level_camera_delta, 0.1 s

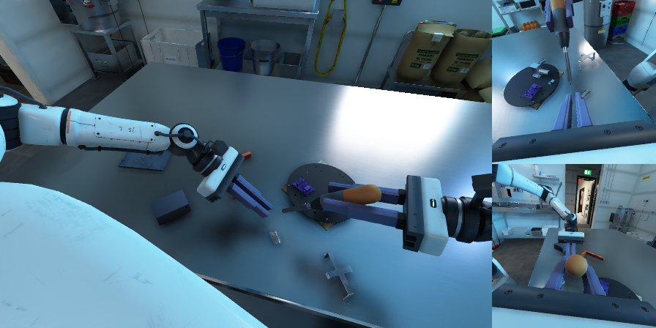R 169 375 257, -86 29 42, 45 7 89, 34. L 46 497 303, 73 62 -30, -39 0 -92, 10. Base. Head 33 47. Camera 1316, 0 74 68, 100 0 0

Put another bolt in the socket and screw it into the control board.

R500483526492504489466 L477488510501499505499 B500500500 E499500
